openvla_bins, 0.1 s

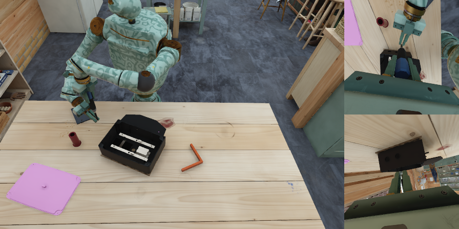R -432 28 1205, 71 70 8, 54 -62 57, 8. L -413 -81 1066, -6 64 76, 48 -65 58, 27. Base. Camera 1083, 4 -65 -76

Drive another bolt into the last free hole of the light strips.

128 128 128 128 128 128 39 128 128 128 128 128 128 1 128 128 128
